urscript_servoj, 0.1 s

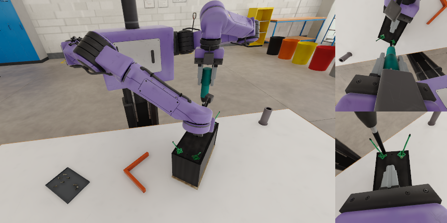R joints 105 -16 42 60 29 -75 89, 405 180 927, -55 47 -69, 65 76 0, 0. L joints 105 68 97 134 -27 -125 79, 348 211 1095, 1 -1 -100, -54 -84 0, 36. Torso joints 775. Base. Camera 824 -102 1334, -79 25 -56, 33 94 -4
servoj([1.8250, -0.2831, 0.7258, 1.0520, 0.5144, -1.3111, 1.5501]) # right
rq_move(255) # right
servoj([1.8410, 1.1934, 1.6916, 2.3414, -0.4738, -2.1849, 1.3862]) # left
rq_move(156) # left
set_torso([0.775])
set_base([0.000, 0.000, 0.0000])

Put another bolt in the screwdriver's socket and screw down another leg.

servoj([1.8178, -0.2871, 0.7217, 1.0474, 0.5109, -1.3094, 1.5473]) # right
servoj([1.8207, 1.1871, 1.7067, 2.3375, -0.4739, -2.1932, 1.3929]) # left
rq_move(254) # left
set_torso([0.776])
set_base([0.000, 0.000, -0.0003])
